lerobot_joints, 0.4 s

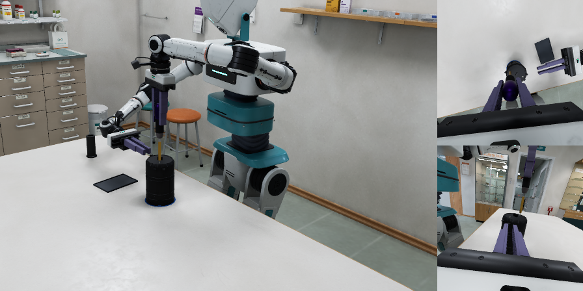R joints 43 39 -65 69 -29 73 -108, 441 -60 158, -18 98 -8, 98 18 0, 13. L joints 111 25 -96 93 -71 92 -113, 457 86 325, 2 0 -100, 0 -100 0, 35. Torso joints 399. Base. Camera 1179 1447 805, -55 -76 -35, -82 57 4
{"right_j1.pos": 43.3, "right_j2.pos": 39.5, "right_j3.pos": -65.2, "right_j4.pos": 69.1, "right_j5.pos": -29.4, "right_j6.pos": 72.6, "right_j7.pos": -108.5, "right_grip.pos": 10, "left_j1.pos": 111.3, "left_j2.pos": 25.5, "left_j3.pos": -96.3, "left_j4.pos": 93.3, "left_j5.pos": -71.2, "left_j6.pos": 91.6, "left_j7.pos": -112.9, "left_grip.pos": 27, "t1.pos": 399.3, "forward.pos": 0.0, "left.pos": 0.0, "turn_left.pos": 0.0}

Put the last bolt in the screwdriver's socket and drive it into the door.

{"right_j1.pos": 43.3, "right_j2.pos": 39.5, "right_j3.pos": -65.2, "right_j4.pos": 69.1, "right_j5.pos": -29.4, "right_j6.pos": 72.6, "right_j7.pos": -108.5, "right_grip.pos": 10, "left_j1.pos": 111.2, "left_j2.pos": 25.6, "left_j3.pos": -96.3, "left_j4.pos": 93.4, "left_j5.pos": -71.3, "left_j6.pos": 91.4, "left_j7.pos": -112.9, "left_grip.pos": 0, "t1.pos": 399.3, "forward.pos": -0.1, "left.pos": 0.0, "turn_left.pos": 0.0}
